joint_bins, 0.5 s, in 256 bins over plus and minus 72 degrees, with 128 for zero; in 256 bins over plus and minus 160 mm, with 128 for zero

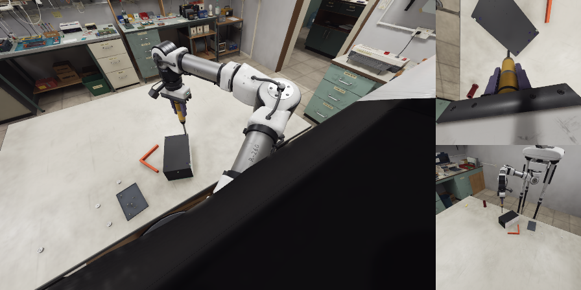R joints 67 103 -86 95 -76 93 -95, 740 -171 287, 0 0 -100, 84 54 0, 30. Torso joints 681. Base. Head -32 52. Camera 233 -40 705, 51 -33 -79, -53 -85 0

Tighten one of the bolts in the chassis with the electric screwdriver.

101 124 123 107 124 127 115 1 128 128 128 128 128 128
